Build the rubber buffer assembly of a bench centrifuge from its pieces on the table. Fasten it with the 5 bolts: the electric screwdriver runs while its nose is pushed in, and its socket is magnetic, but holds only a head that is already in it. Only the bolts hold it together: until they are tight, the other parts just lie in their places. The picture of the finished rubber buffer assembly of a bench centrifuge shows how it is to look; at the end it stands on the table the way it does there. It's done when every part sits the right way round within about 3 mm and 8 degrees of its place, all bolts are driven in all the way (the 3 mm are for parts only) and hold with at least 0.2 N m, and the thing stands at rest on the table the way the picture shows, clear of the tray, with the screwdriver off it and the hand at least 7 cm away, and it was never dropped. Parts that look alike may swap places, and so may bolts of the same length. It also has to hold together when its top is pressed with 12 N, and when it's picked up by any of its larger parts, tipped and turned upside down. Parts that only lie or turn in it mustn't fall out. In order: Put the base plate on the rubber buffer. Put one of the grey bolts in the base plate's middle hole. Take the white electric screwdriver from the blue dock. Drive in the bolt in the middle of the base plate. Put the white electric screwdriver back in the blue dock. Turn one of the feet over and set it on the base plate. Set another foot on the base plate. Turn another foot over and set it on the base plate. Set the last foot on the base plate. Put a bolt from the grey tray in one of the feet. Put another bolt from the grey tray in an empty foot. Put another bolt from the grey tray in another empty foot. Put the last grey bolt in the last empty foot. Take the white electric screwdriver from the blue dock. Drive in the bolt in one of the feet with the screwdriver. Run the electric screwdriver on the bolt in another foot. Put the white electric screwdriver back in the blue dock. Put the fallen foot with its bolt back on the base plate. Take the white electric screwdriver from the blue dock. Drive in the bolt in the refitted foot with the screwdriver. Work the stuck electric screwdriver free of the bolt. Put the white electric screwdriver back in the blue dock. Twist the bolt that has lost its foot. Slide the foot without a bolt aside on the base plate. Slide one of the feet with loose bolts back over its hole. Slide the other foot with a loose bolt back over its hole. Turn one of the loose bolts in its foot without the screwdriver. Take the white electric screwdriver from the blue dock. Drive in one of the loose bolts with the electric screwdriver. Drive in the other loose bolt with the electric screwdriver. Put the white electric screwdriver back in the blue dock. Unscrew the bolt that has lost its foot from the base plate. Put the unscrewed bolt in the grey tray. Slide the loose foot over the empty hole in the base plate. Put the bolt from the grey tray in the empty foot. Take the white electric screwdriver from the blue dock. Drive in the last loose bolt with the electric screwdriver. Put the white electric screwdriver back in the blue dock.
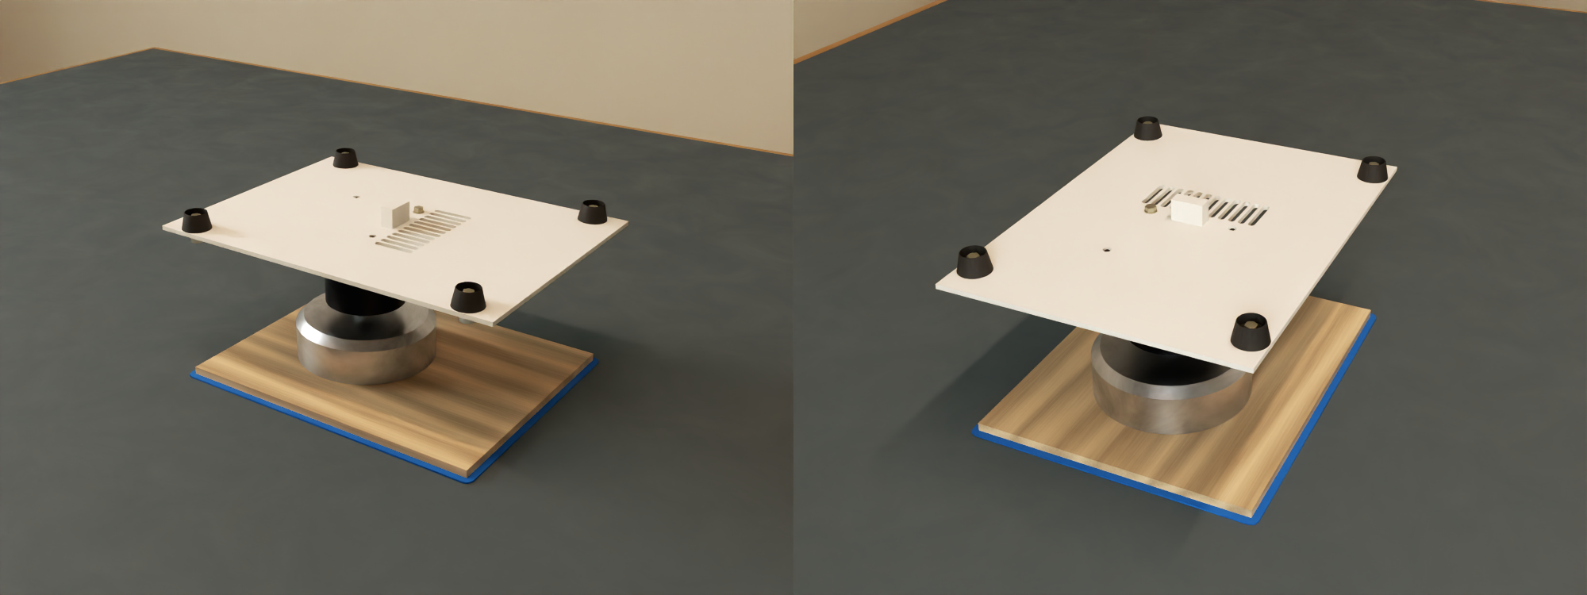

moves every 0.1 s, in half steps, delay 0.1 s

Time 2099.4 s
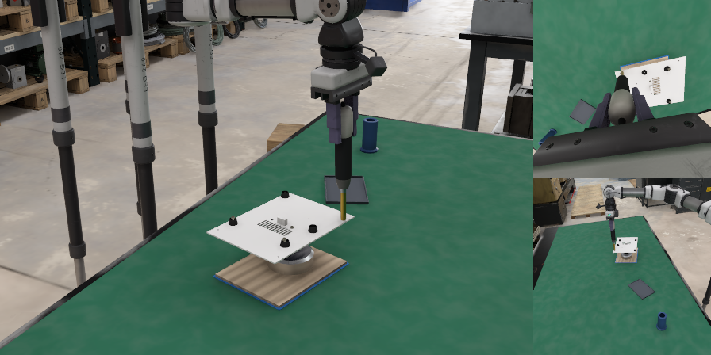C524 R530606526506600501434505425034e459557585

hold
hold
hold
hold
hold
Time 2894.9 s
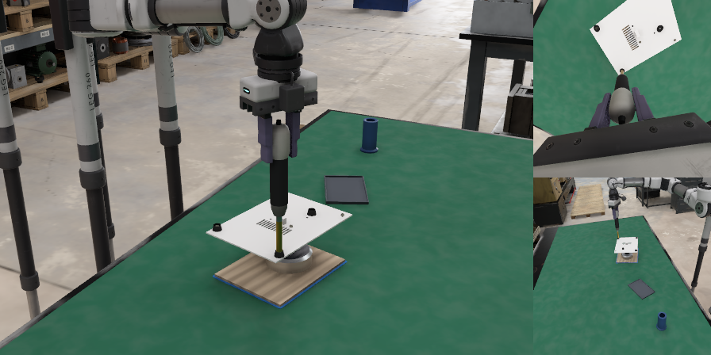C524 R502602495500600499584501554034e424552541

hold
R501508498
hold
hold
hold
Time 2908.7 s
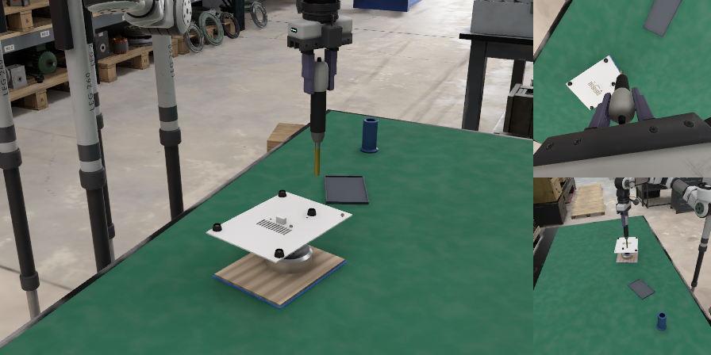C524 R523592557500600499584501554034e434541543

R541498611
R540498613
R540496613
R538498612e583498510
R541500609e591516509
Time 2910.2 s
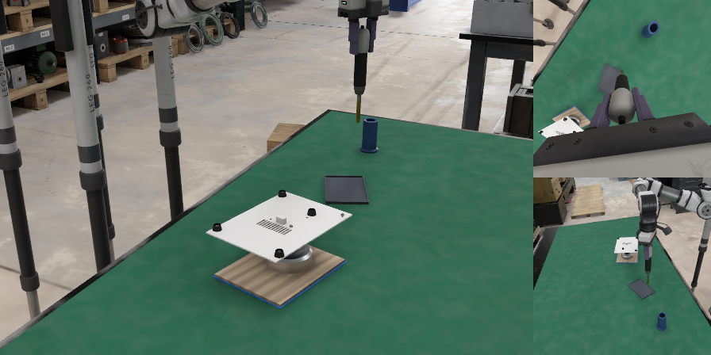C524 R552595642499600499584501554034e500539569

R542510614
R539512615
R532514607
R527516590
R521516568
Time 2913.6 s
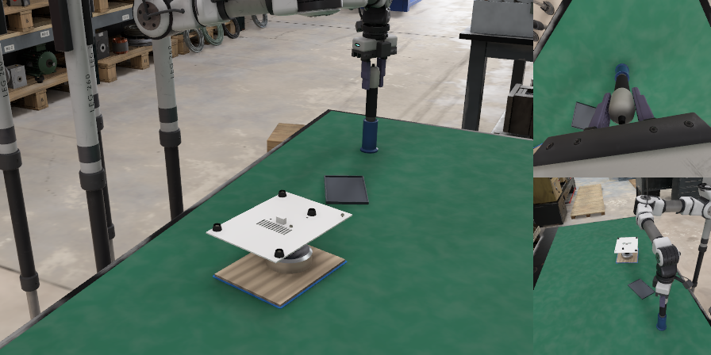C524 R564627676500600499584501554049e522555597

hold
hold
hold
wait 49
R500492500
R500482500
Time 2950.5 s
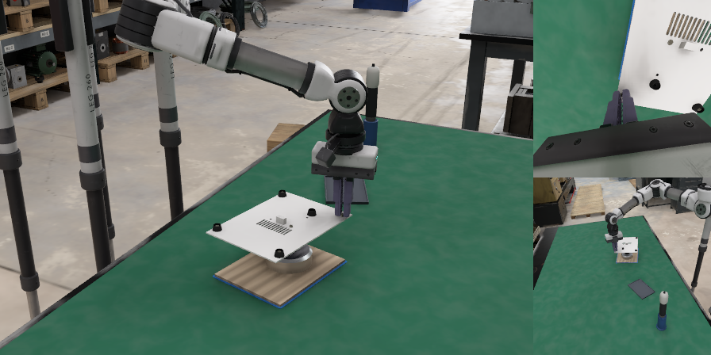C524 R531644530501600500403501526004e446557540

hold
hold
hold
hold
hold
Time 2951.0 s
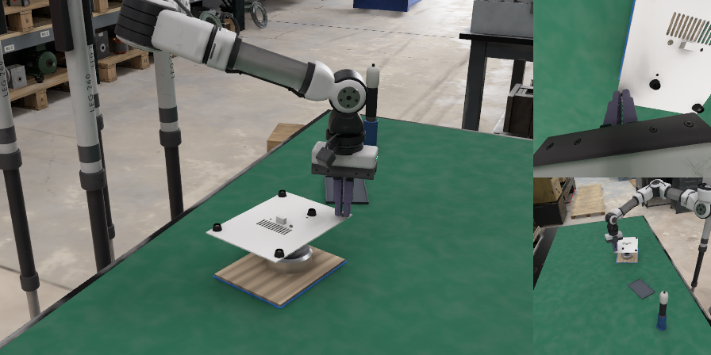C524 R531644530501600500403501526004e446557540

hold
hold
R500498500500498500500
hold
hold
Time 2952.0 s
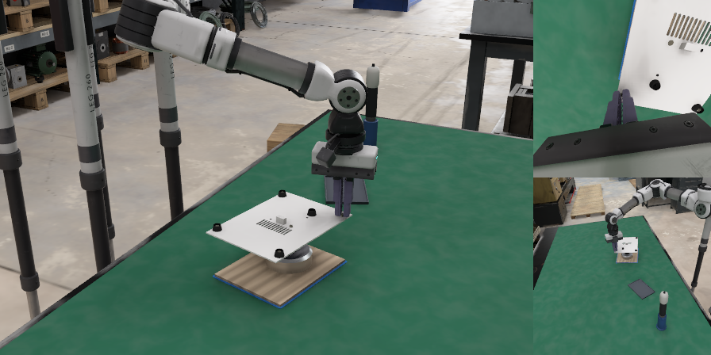C524 R531644530501600500403501525004e446557540

hold
hold
R500498500500498500500
hold
hold
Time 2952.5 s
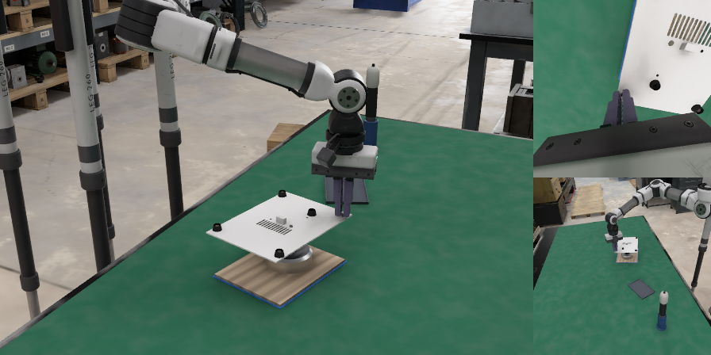C524 R531644530501600500403501524004e446557540

hold
hold
R499498502500498500500
hold
hold
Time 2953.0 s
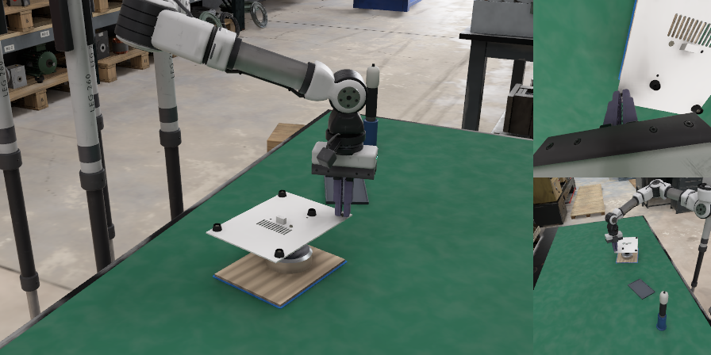C524 R531644530501600500403501524004e446557540

hold
hold
R500498500500498500500
hold
hold
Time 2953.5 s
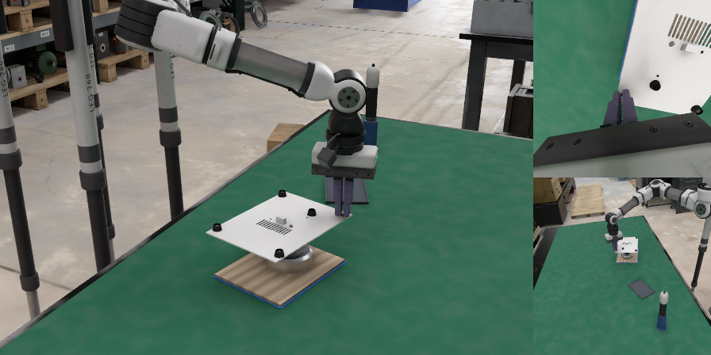C524 R531644530501600500403501523004e446557540

hold
R500498500500498500500
hold
R502498501
hold
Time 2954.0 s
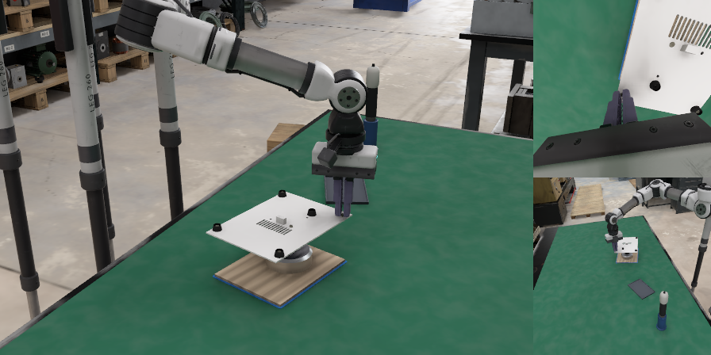C524 R531644530501600500402501522004e446557540

hold
R502498501500498500500
R500500503
hold
R499498502
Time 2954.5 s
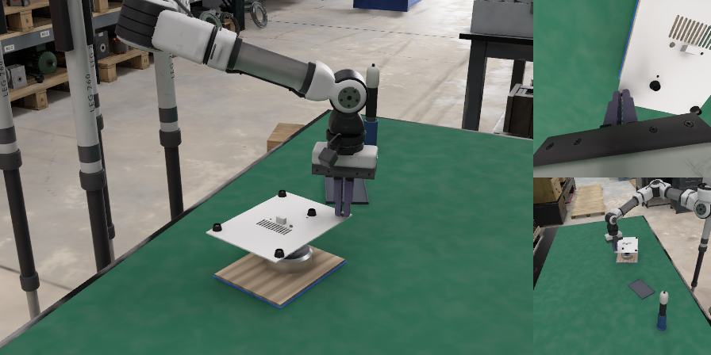C524 R531644530501600500402500522004e446557540

hold
R500498503500498500500
hold
R502498501
hold
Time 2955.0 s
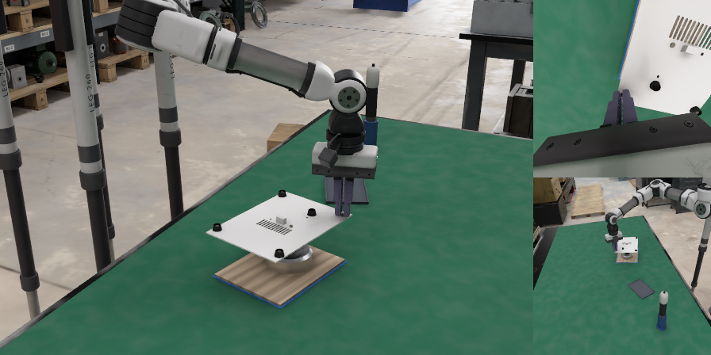C524 R531644530501600500402501521004e446557540

R502500501
hold
R502500501500498500500
hold
R500500500
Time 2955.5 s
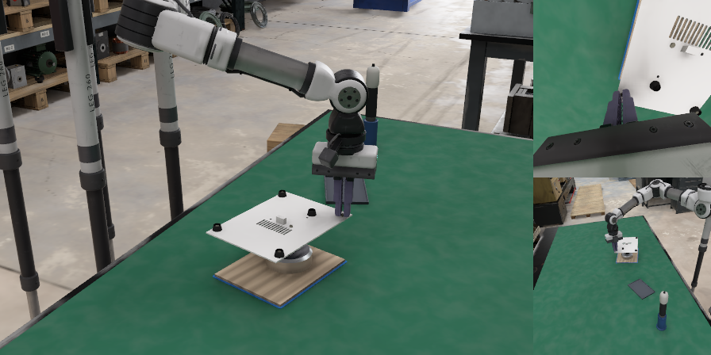C524 R531644530500600500402500520004e446557540

R500498500
R500498500498498499500
hold
R502500501
R502498501500498500500
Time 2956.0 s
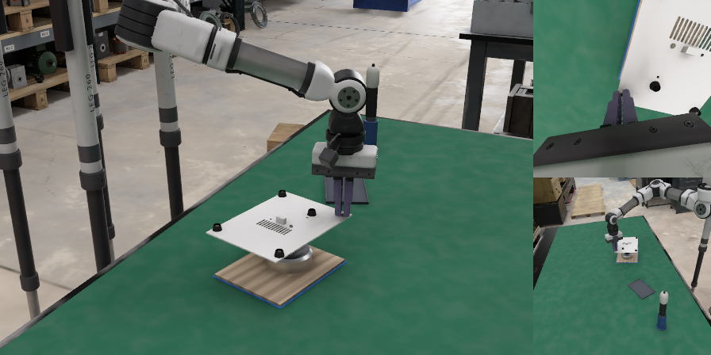C524 R531644530501600500402501520004e446557540

R500498500
hold
hold
hold
R500498500500498500500
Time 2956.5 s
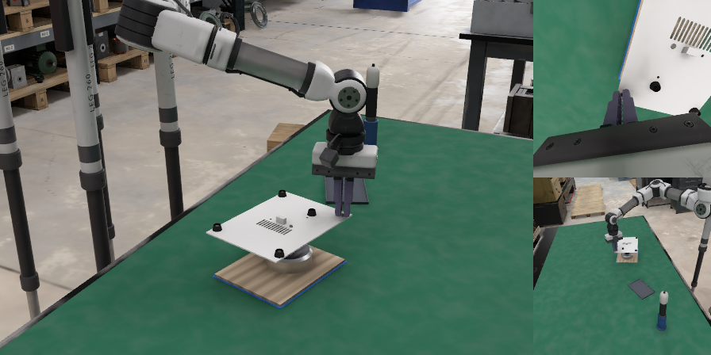C524 R531644530501600500402501519004e446557540

hold
hold
hold
R502498501
hold
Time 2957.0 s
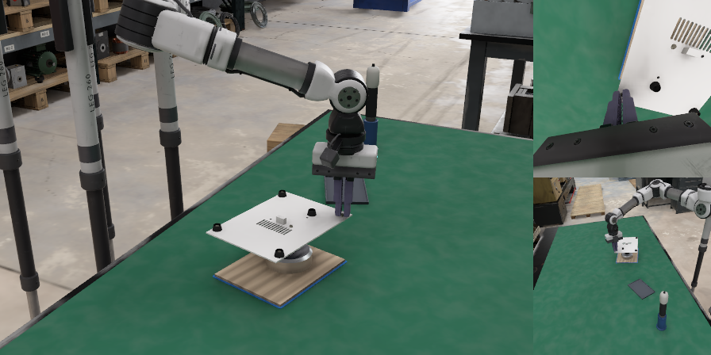C524 R531644530501600500402500518004e446557540

R502498501500498500500
hold
hold
hold
hold
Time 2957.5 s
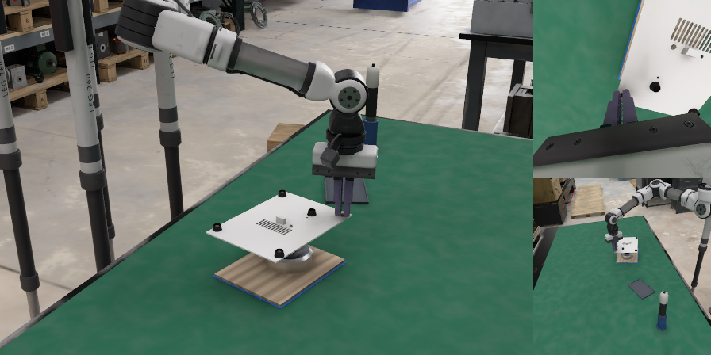C524 R531644530500600500402500518004e446557540

hold
R500498500498498499500
hold
hold
R500500500500498500500
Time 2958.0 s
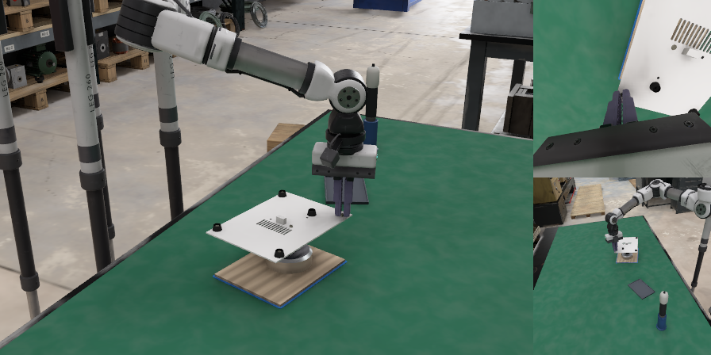C524 R531644530501600500401501517004e446557540

hold
hold
R502500501
hold
R500500500500498500500
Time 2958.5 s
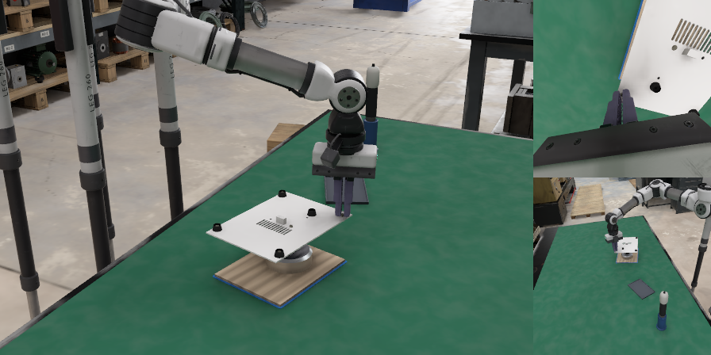C524 R531644530501600500401501517004e446557540

hold
hold
hold
hold
hold
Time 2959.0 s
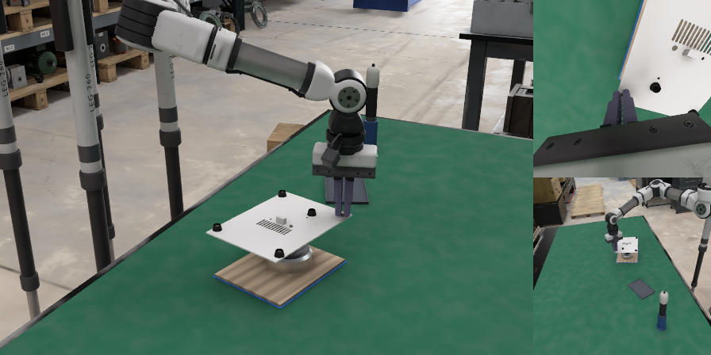C524 R531644530501600500401501516004e446557540

hold
hold
hold
hold
hold
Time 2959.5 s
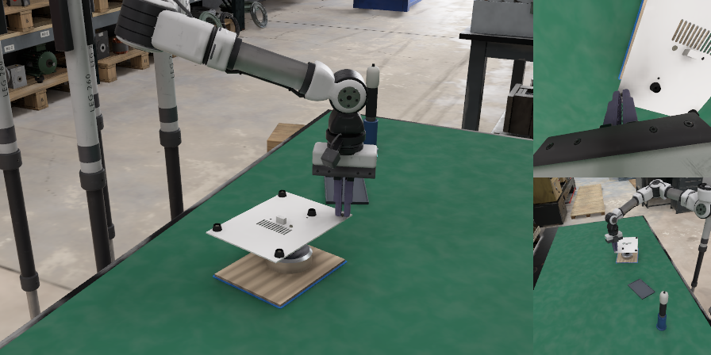C524 R531644530501600500401501516004e446557540

hold
R499500502500498500500
hold
hold
hold
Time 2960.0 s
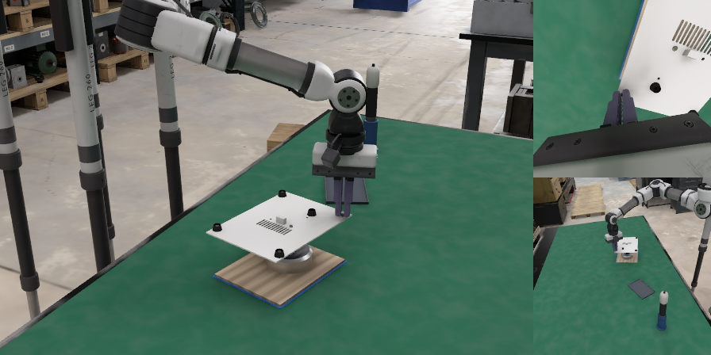C524 R531644530501600500401501515004e446557540

R500500500
R500500500500498500500
hold
hold
hold
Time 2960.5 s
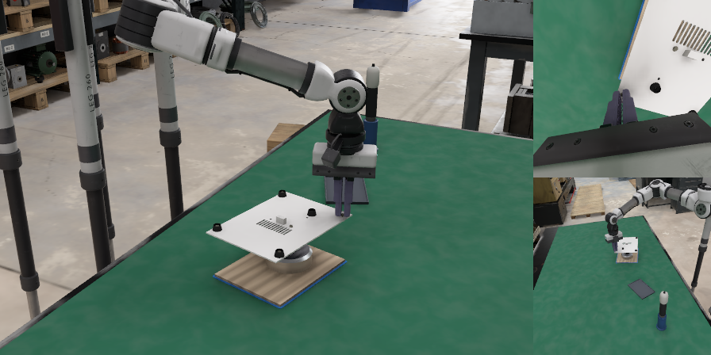C524 R531644530501600500401501515004e446557540

R499500502
R499500502500498500500
hold
hold
hold
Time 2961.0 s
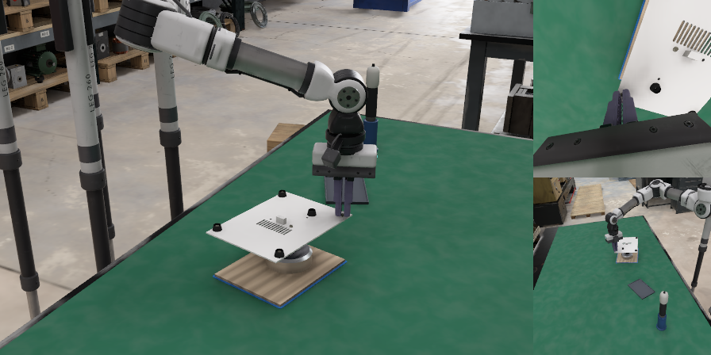C524 R531644530501600500401501514004e445557540

hold
R499500502500498500500
hold
hold
hold
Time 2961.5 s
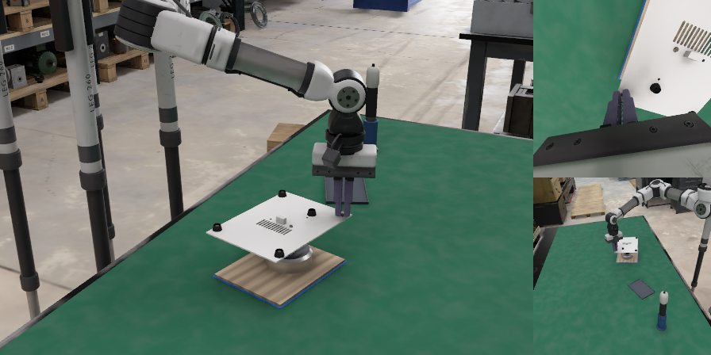C524 R531644530501600500401501513004e445557540

R499498502
hold
R499498502500498500500
R500498503
hold
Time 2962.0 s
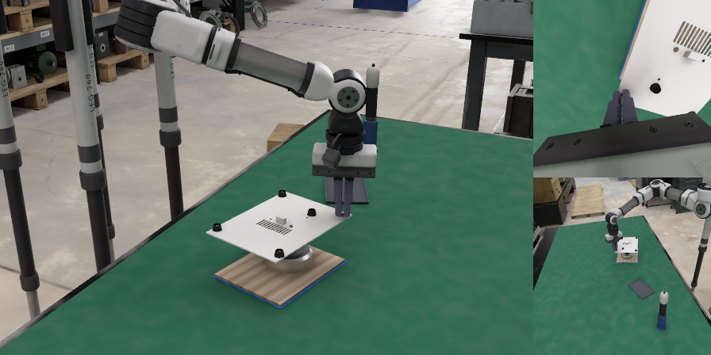C524 R531644530501600500401501513004e445557540

hold
hold
R500500503500498500500
hold
hold
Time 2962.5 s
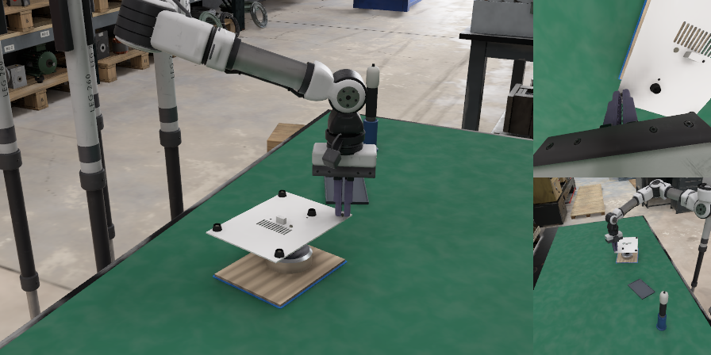C524 R531644530501600500401501512004e445557540

hold
R499498502500498500500
hold
R500498500
hold
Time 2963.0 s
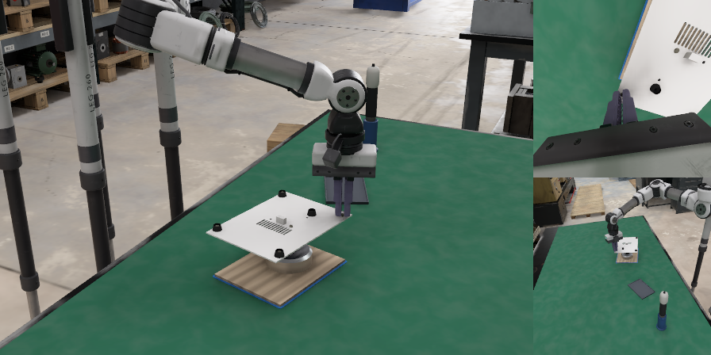C524 R531644530501600500401501511004e445557540

hold
R502498501500498500500
hold
hold
R502498501500498500500
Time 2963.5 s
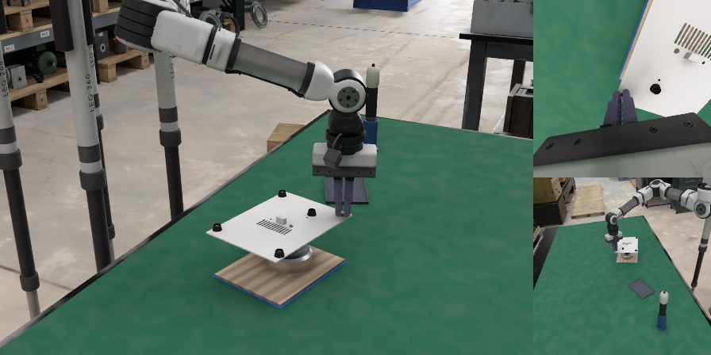C524 R531644530501600500401501511004e445557540

hold
hold
hold
R497504500
hold
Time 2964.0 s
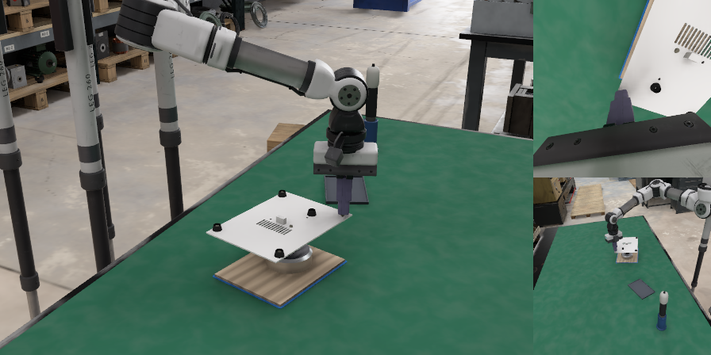C524 R531644530501600500400501510000e446557540

R500500500
hold
hold
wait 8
R500500500500498500500
hold
